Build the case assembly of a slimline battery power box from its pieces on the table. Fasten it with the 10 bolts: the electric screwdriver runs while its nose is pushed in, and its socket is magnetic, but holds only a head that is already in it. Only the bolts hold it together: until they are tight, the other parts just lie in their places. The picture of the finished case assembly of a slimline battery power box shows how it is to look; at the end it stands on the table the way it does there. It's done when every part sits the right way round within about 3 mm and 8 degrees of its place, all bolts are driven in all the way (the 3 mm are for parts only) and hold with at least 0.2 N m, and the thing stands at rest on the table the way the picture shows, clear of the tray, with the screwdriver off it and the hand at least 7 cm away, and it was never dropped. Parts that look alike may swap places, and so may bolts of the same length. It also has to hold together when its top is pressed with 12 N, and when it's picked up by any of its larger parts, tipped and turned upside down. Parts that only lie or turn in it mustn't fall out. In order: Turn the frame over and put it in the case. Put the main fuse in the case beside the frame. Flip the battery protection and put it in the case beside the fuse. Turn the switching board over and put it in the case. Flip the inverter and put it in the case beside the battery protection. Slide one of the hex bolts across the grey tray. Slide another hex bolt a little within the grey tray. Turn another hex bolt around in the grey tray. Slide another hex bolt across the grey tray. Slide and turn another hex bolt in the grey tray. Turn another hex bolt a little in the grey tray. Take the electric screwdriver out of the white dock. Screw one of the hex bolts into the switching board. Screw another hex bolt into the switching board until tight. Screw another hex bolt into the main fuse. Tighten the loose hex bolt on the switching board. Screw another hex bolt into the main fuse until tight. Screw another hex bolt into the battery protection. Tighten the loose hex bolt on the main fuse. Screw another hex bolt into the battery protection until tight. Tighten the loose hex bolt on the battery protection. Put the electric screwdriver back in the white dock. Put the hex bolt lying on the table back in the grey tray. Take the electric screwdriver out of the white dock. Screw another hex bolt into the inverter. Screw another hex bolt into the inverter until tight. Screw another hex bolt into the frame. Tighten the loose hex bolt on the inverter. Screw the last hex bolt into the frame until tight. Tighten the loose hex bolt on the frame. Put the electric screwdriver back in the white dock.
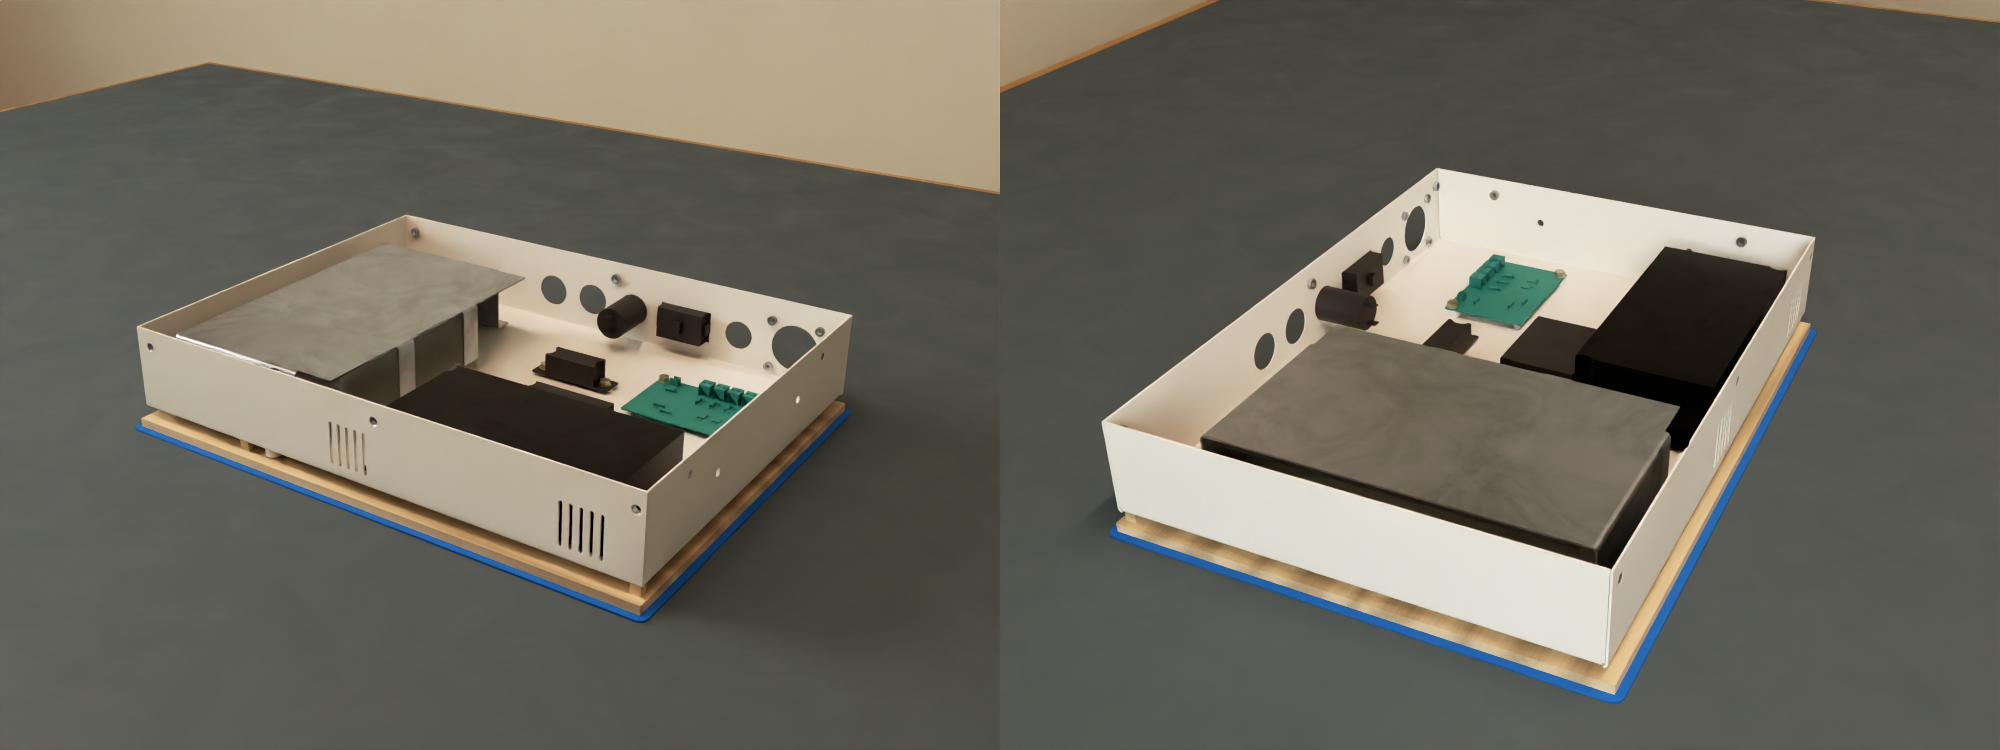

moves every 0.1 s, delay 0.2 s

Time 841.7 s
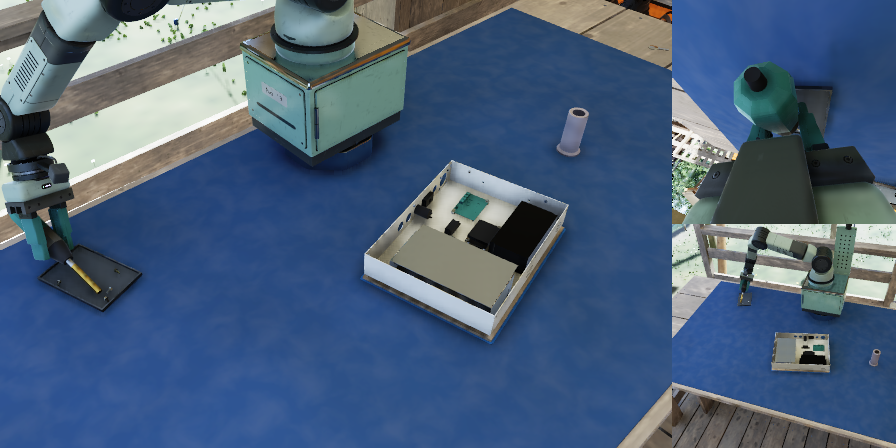C543 R385701448513589455548534581038e434591472

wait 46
R501499501500501500500
R504500503499504500500
R506500505499507500500
R506500506500509500500
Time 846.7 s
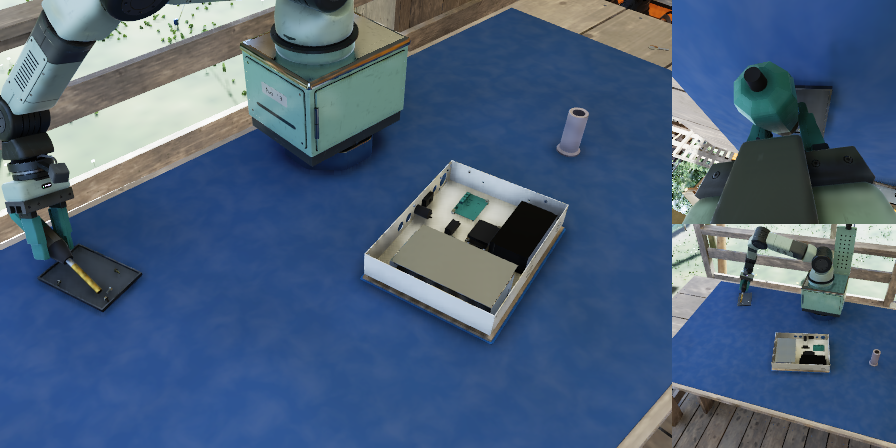C543 R386701449513588455549534580038e435590472

R505499505500507500500
R503499503500504500500
hold
hold
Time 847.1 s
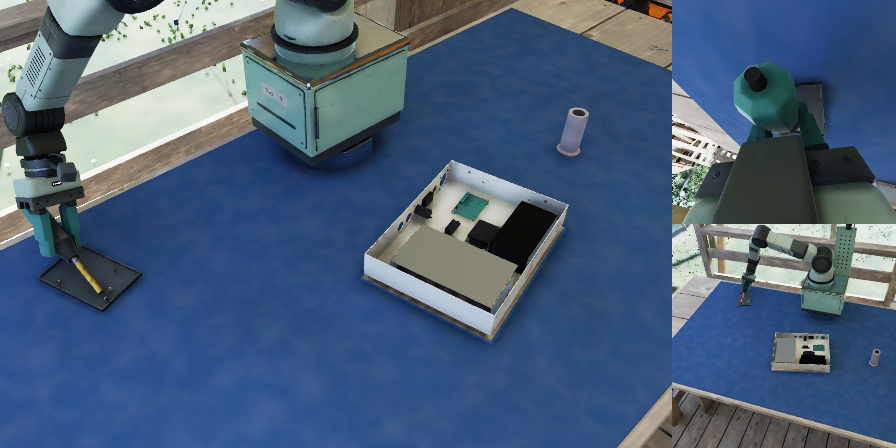C543 R388702451508588453558534574038e436587472

hold
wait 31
R501501499
R503504497e503505495
R504504497
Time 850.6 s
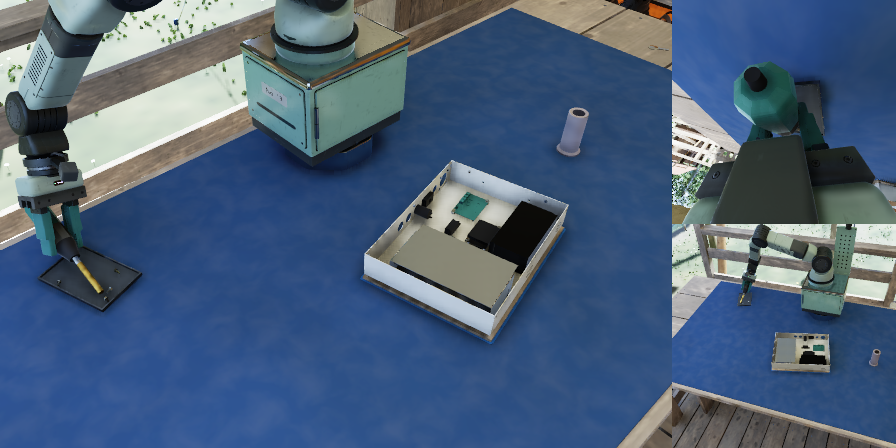C543 R388702451508588453558534574038e436587472

R503502498
R502500498
R503499497
hold
